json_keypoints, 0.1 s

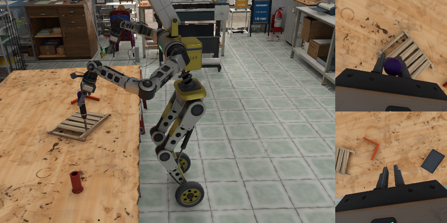R 418 -290 1048, 42 -4 -91, -9 -100 0, 16. L 598 281 961, 48 4 -88, 8 -100 0, 32. Base. Camera 433 1784 1664, -17 -87 -47, -98 20 -2
{"right": {"points": [367.1, -285.6, 1156.6, 419.2, -272.0, 1047.8, 416.0, -308.2, 1047.9]}, "left": {"points": [541.0, 276.5, 1066.6, 600.6, 255.1, 961.5, 596.4, 306.4, 961.2]}, "base": [0.0, 0.0, 0.000]}

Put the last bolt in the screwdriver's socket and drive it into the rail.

{"right": {"points": [366.9, -285.6, 1156.7, 419.0, -272.1, 1047.9, 415.8, -308.3, 1047.9]}, "left": {"points": [540.8, 276.2, 1066.7, 599.0, 270.5, 961.4, 597.3, 290.8, 961.4]}}
